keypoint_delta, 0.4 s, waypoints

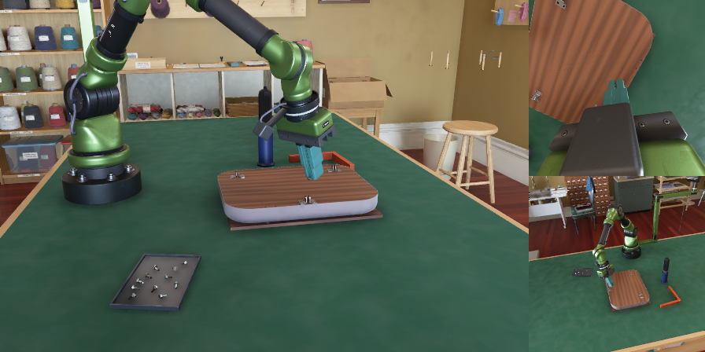R 90 277 865, 22 95 24, 74 0 -68, 2. Camera 375, 0 32 95, 100 1 0

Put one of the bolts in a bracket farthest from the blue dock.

R558518526467499511484499522
